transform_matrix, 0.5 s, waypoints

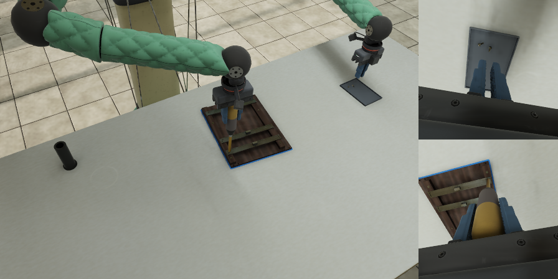R 808 -55 206, 0 0 -100, -14 -99 0, 35. L 742 601 77, 0 0 -100, 3 100 0, 9. Base. Camera 1433 -460 966, -58 30 -76, 47 88 -1
right matrix: 0.991 -0.135 -0.003 0.808 -0.135 -0.991 0.000 -0.055 -0.003 0.000 -1.000 0.206; gripper: 0.035
left matrix: -1.000 0.031 0.000 0.742 0.031 1.000 -0.004 0.601 0.000 -0.004 -1.000 0.077; gripper: 0.009
base: 0.000 0.000 0.000

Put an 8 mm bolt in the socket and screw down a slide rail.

right matrix: 0.991 -0.135 -0.003 0.802 -0.135 -0.991 -0.001 -0.056 -0.003 0.001 -1.000 0.200; gripper: 0.025
left matrix: -1.000 0.031 0.000 0.742 0.031 1.000 -0.003 0.601 0.000 -0.003 -1.000 0.077; gripper: 0.010
